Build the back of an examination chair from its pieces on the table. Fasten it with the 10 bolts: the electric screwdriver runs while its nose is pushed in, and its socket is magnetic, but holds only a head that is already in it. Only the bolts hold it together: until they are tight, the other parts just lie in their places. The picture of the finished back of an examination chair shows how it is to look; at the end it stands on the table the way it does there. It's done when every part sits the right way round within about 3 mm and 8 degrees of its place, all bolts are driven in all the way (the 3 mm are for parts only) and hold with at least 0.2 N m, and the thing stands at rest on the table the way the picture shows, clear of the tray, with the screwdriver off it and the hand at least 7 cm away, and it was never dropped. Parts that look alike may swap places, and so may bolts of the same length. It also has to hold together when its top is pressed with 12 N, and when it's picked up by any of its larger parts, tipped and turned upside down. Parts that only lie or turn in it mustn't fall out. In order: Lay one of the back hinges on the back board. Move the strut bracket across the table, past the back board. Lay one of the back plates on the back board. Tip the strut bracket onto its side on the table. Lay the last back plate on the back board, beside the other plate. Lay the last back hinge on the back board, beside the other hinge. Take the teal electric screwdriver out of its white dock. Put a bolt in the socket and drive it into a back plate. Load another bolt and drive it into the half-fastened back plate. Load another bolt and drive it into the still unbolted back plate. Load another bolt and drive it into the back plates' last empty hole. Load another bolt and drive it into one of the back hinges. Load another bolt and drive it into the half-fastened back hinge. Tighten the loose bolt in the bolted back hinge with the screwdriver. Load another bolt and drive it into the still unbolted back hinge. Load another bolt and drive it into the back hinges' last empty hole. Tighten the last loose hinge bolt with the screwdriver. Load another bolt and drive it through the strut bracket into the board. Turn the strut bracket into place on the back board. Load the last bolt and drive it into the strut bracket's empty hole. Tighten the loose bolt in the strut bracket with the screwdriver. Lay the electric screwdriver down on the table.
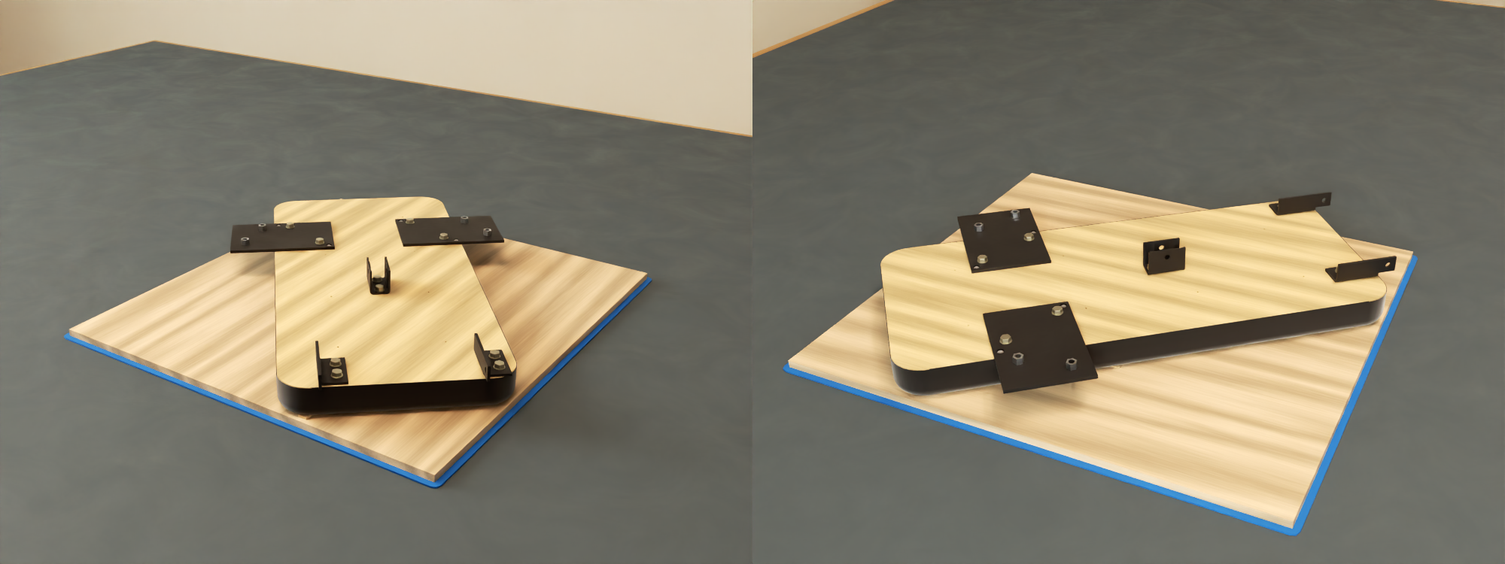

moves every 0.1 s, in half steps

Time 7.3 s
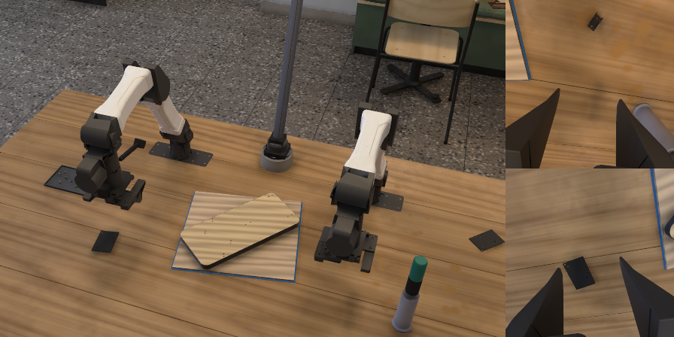C540 R419762529502600501595499468075 L558762482499600500596501471075

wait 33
L502498499500500500460
L506490500496500502460
L515480500491502504460
L533464506484504504464
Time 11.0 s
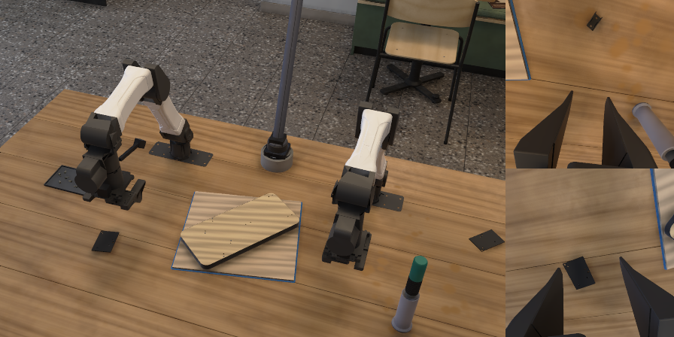C540 R419762529502600501595499468075 L559762482498600499595501468035

L550454512479504506500
L567450516473506507500
L576460517472508505500
L578476516477508501500
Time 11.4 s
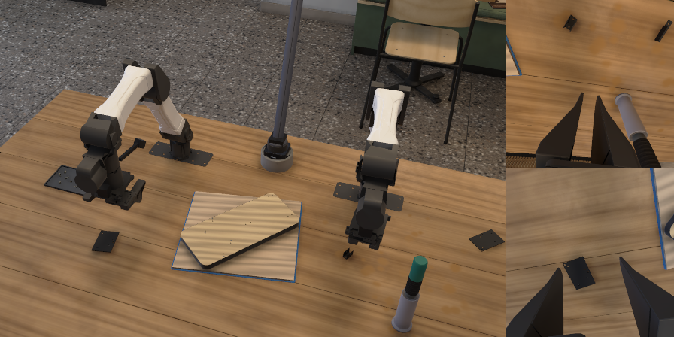C540 R419762529502600501595499468075 L572753485495599484594499465018

L574496513482508499500
L574512511488508496500
L573526509494508496500
L570546508503508497500
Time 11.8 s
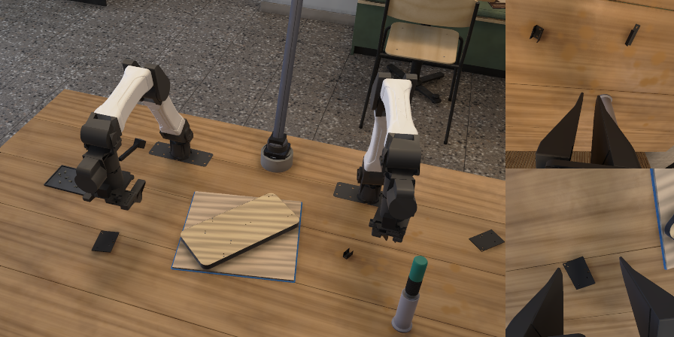C540 R419762529502600501595499468075 L587756487497598478592494461018

L568566509509508496500
L567578511514508498500
L564588513520508501500
L554588517522506502500
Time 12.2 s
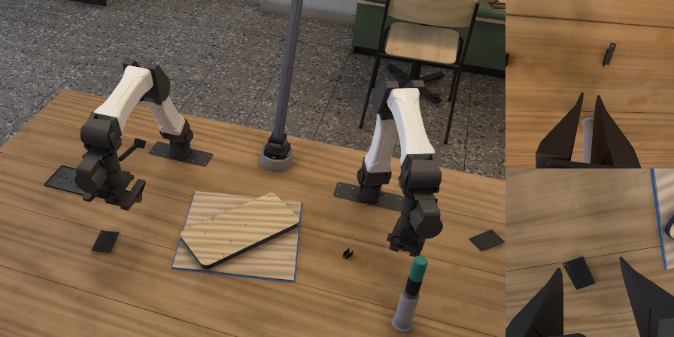C540 R419762529502600501595499468075 L601769489499599486589494456018

L540576518520504502500
L523552514514504503500
L512532508508502503500
hold
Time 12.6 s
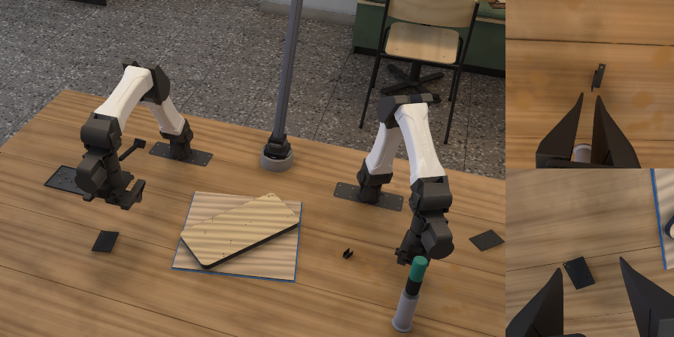C540 R419762529502600501595499468075 L607778491499600495588499453018

hold
L499512503
hold
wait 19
L499514503503502503500
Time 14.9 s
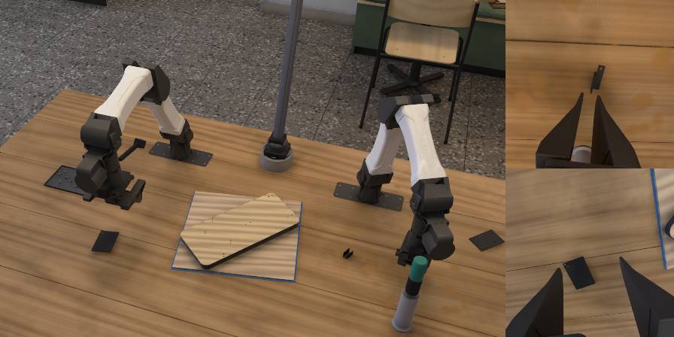C540 R419762529502600501595499468075 L607779491499600495589499454018

L501520502
L503526501
L502532499501500502500
L500536500
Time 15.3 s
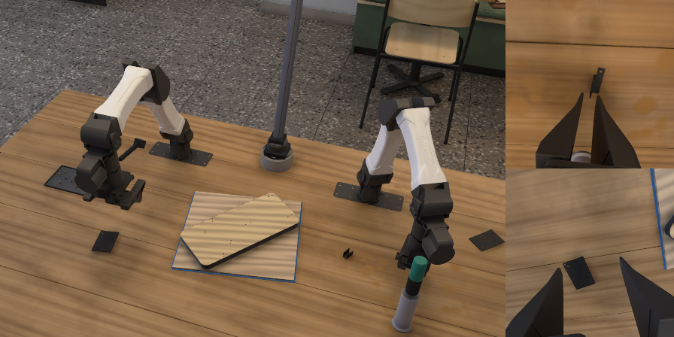C540 R419762529502600501595499468075 L607782491498600496588499453018

L500536500
L500532500
L500524500
L501518502
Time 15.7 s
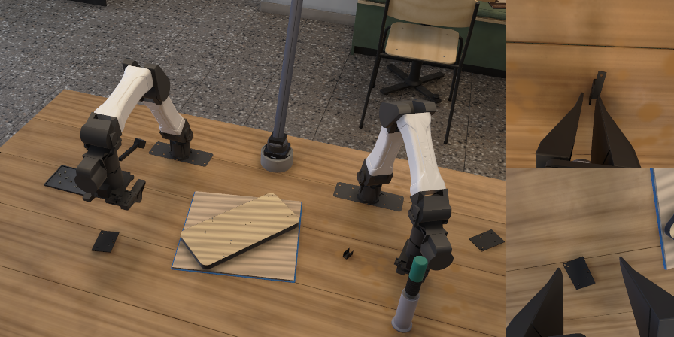C540 R419762529502600501595499468075 L607786491498600496588499453018

hold
hold
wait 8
L499512503501502502482
hold
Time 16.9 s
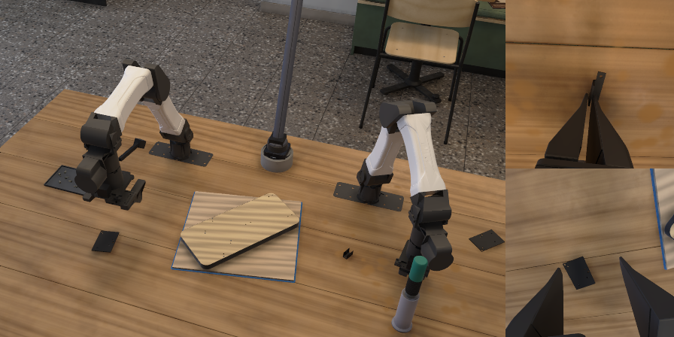C540 R419762529502600501595499468075 L607786491499600495588499453001

hold
hold
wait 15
R500500500500500500460 L499508503
R504500498499500498460 L497490499499502503500
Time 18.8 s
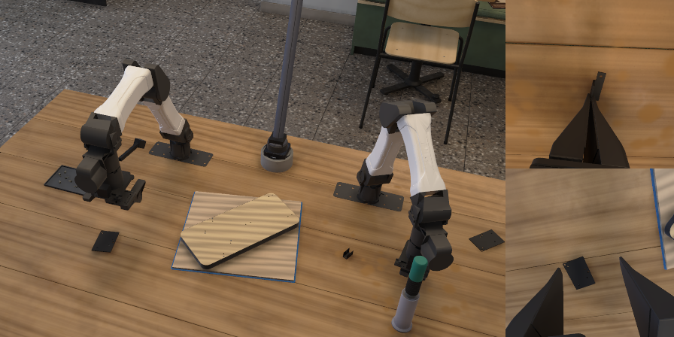C540 R419762529502600501595499468068 L607786491498600496588499453002

R512502497498500496460 L495464493496504502500
R529500492497500493468 L484448487489510500500
R552500485495500487500 L471442477481520501500
R579498483492498480500 L447448470474534504500
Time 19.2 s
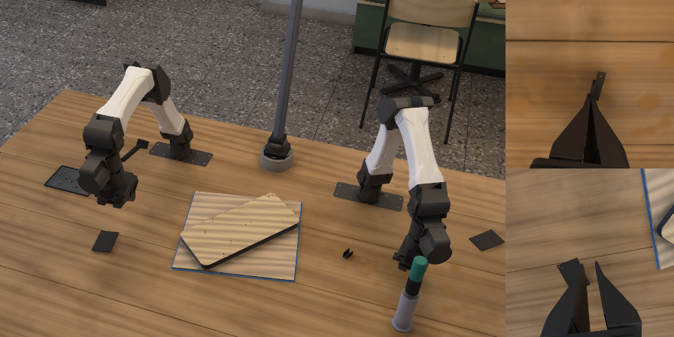C540 R423762527506600500595494468015 L605781490497600492585498448002

R600498481491498473500 L423458464468546507500
R611496485494498470500 L405464469464554508500
R614492488494498470500 L398470479467558509500
R616488494495496467500 L394472485467560509500
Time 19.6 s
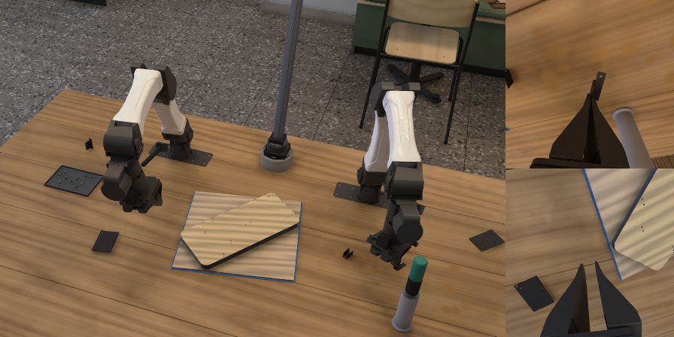C540 R444763524524597498592476470015 L587773484486596474564488424002

R617484500498496468500 L392472490465560510500
R617480506502496467500 L389470498466562512500
R615478512502496469500 L389468504468562511500
R611474517504496468500 L388468511468562511500
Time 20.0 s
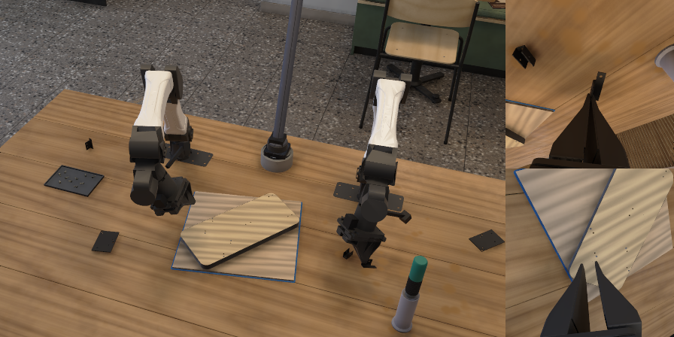C540 R466761525544590501586458472015 L566768483467588465530474408002

R607472523506496467500 L389472519469562513500
R592472525508496471500 L390474527470562512500
R574474524506496478500 L391476534470560512500
R552478517504496483500 L388476543471560514500
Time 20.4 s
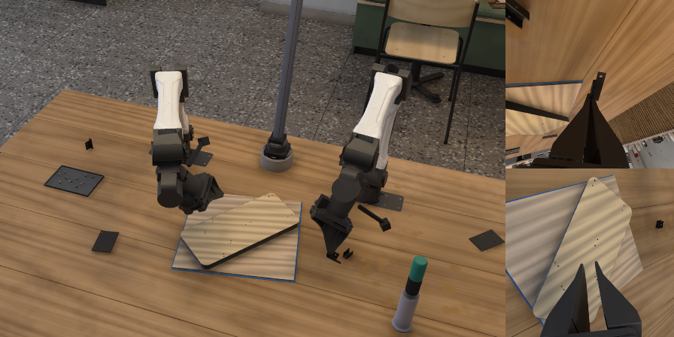C540 R484757529560580508578445471015 L544764488446578467495458410002

R531482511 L390478549472562516500
R518486508 L392478557472562516500
R510490504498500496500 L396480564474562515500
L403480574474560517500
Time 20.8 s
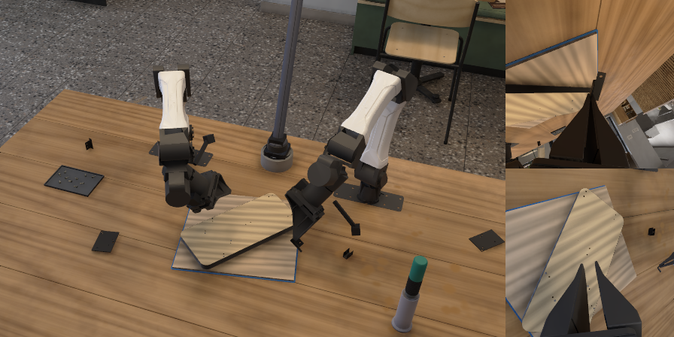C540 R487756530562578509576442471015 L524760499429567480466442426002

R505492502 L407482583476560516500
L411488595478560515500
L417492599479560517500
L426498604481560516500
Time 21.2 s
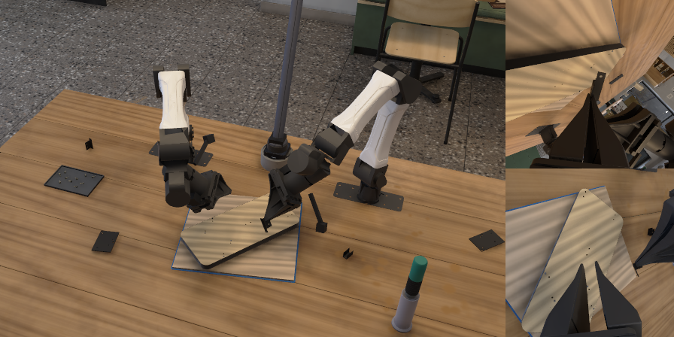C540 R487756530562578509576442471015 L506758516419558502448429453002

L436504608484558515500
L447506604486554514500
L460510592489546511500
L473510567492534507500
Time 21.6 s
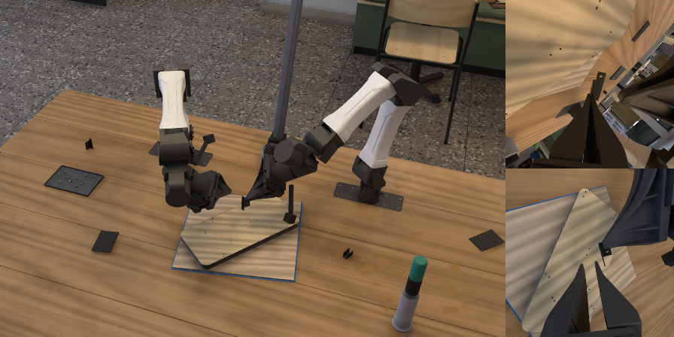C540 R487756530562578509576442471015 L495758535418551525444420480002

L484508541496520506500
L493506520499512503500
hold
hold
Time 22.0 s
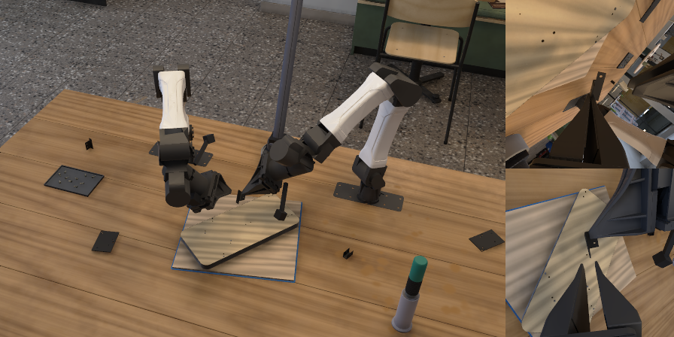C540 R487756530562578509576442471015 L493758539419550531444418486002

hold
L498504505500502500500
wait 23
R508496503
R510500504496500495500
R516504507
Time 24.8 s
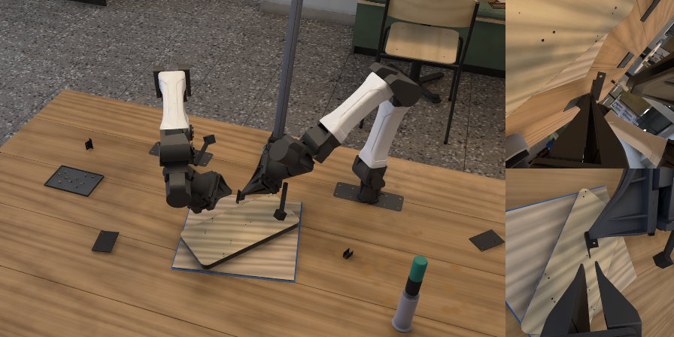C540 R488757530563577509576442471015 L493758540419550531444418486002

R519508510498500494500
R523510510499500492500
R524514512
R523512510497500493500
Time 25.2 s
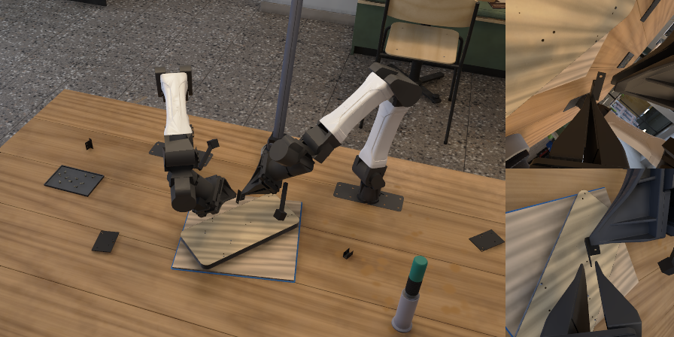C540 R491761532565576510574440470015 L493758540419550531444418486002

R521510509
R517506506498502494500
R513500505
R509494505
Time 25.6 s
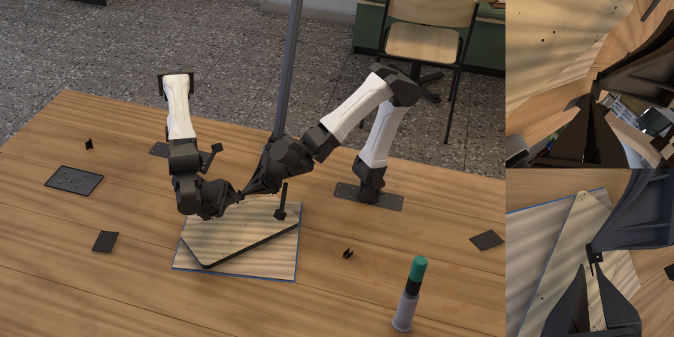C540 R494764533566575509573439470015 L493758540419550531444418486002

hold
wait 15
R508490503498498496500
R510492503
hold
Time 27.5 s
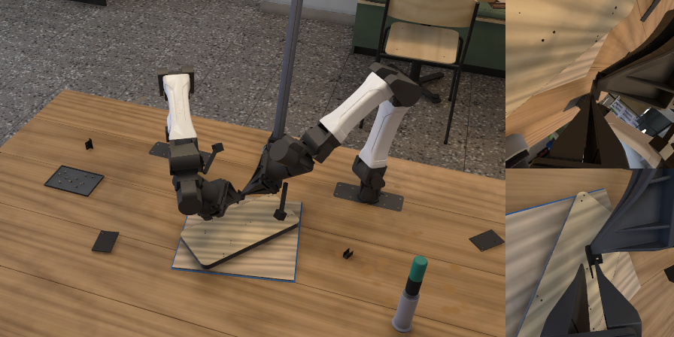C540 R494764533566574510573439470015 L493758540419550531444418486002

R507492501500500496500
R507492501500500496485
hold
hold
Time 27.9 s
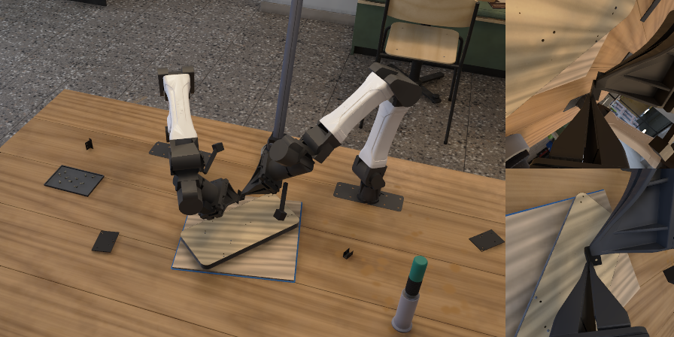C540 R495764533567574510573438470001 L493758540419550531444418486002

hold
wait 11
L499504503500502500516
hold
hold
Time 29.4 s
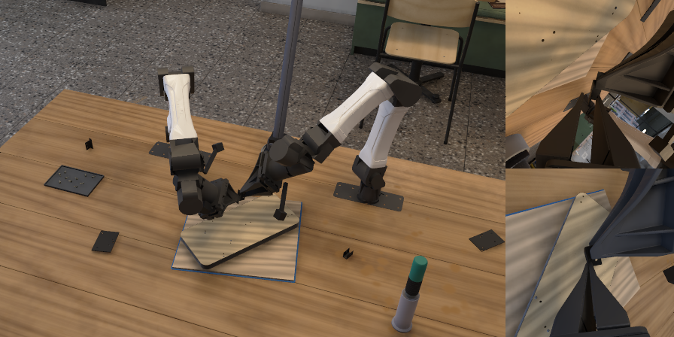C540 R495764533567574510573438470001 L493758540419550531444418486018

hold
L499502503
L502496504
L507488501499502503500
L523474493499500503500
L539462484499498503510
